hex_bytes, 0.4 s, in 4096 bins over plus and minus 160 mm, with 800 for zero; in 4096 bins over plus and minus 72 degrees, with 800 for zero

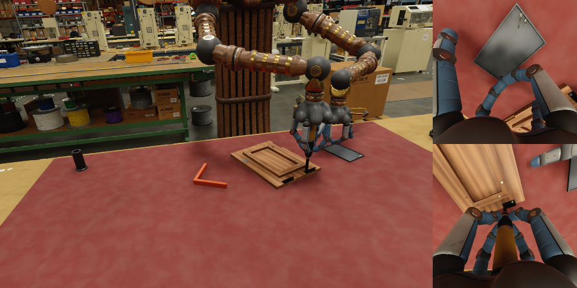R 320 463 874, 1 100 -1, 81 -1 -58, 24, tips 0 -21 177, 23 1 178, 0 22 177, -21 1 178. L 486 547 1060, 0 100 0, 44 0 -90, 0, tips 0 8 162, 124 0 173, 0 -7 162, -124 0 173. Base. Camera 589, -2 44 90, 100 5 0

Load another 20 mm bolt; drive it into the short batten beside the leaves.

800800800800800800F3C8008008008008008008008008008008008008047FD7828017FF7F2FFF800800800800800800800800800800800800800800800
